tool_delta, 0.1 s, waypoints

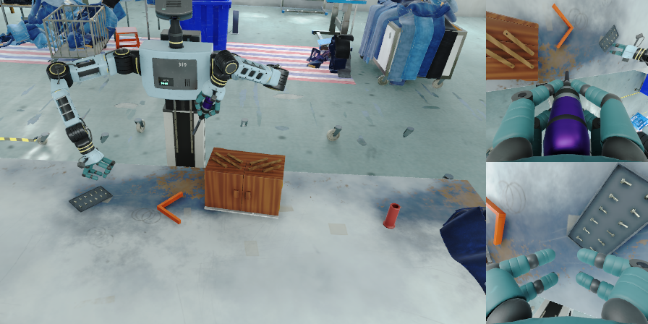R -537 993 1315, 38 92 -12, -91 39 10, 25, tips 18 -21 108, 19 20 108, -19 19 108, -19 -20 108. L -118 677 1344, -38 92 9, -93 -38 -1, 10, tips 19 13 130, 19 -13 130, -19 -8 129, -19 7 130. Base. Camera 1832, 3 56 83, 100 -5 0

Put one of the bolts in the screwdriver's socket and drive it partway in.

R517562497481492426475t500514492i500482489m500482489r500518489 L476446448524505500490t499476487i504540467m505530479r505469479 B500499500
